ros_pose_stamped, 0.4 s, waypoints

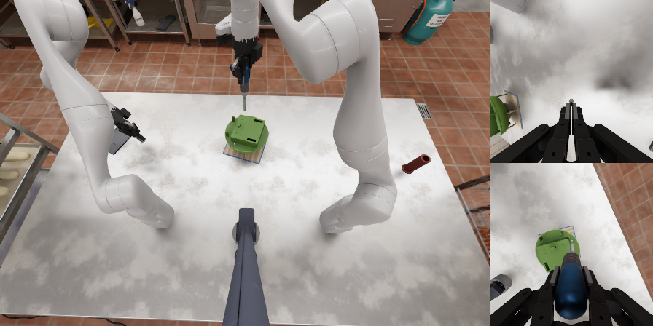R 482 21 317, 0 1 -100, 86 -52 -1, 34. L 376 471 73, -22 -53 -82, 25 79 -57, 2. Camera -98 2 805, 44 1 -90, 3 -100 0
right_pose: {position: {x: 0.4824, y: 0.0205, z: 0.3171}, orientation: {x: -0.871, y: -0.492, z: 0.000, w: 0.004}}
right_gripper: {position: 0.0337}
left_pose: {position: {x: 0.3757, y: 0.4715, z: 0.0732}, orientation: {x: -0.152, y: -0.942, z: 0.290, w: 0.068}}
left_gripper: {position: 0.0015}

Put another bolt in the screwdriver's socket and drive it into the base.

right_pose: {position: {x: 0.4823, y: 0.0205, z: 0.3181}, orientation: {x: -0.871, y: -0.492, z: 0.000, w: 0.004}}
right_gripper: {position: 0.0000}
left_pose: {position: {x: 0.3752, y: 0.4085, z: 0.0729}, orientation: {x: 0.054, y: -0.915, z: 0.359, w: 0.174}}
left_gripper: {position: 0.0000}
